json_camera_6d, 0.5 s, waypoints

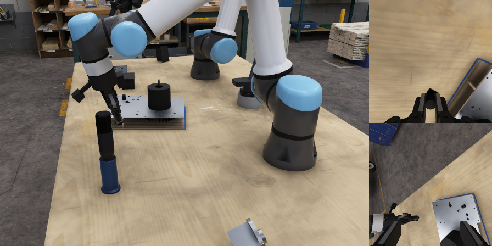R -244 -363 1254, -34 92 -20, 21 28 94, 81. L -203 -28 1035, 19 79 58, -38 -49 78, 12. Camera 510, 0 -91 -41
{"right": {"position": [-0.244, -0.363, 1.254], "rotation": [-0.918, -0.271, 0.288, 0.210, 0.283, 0.936], "gripper": 0.081}, "left": {"position": [-0.203, -0.028, 1.035], "rotation": [-0.904, 0.370, -0.214, -0.385, -0.488, 0.784], "gripper": 0.012}}

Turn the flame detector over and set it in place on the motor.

{"right": {"position": [-0.207, -0.340, 1.230], "rotation": [-0.881, -0.097, 0.462, 0.262, 0.714, 0.650], "gripper": 0.027}, "left": {"position": [-0.198, -0.072, 1.044], "rotation": [-0.512, 0.766, -0.388, -0.789, -0.242, 0.565], "gripper": 0.000}}
